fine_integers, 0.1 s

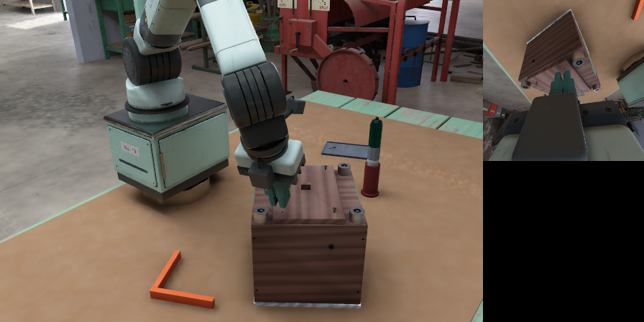R 498 -177 242, -10 38 -92, -97 -26 0, 6. Camera 890 -694 634, -61 66 -45, 75 66 -4
49821,-17684,24157,-22725,17377,4631,620

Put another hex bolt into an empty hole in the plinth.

49751,-18519,23351,-22225,17033,5496,20
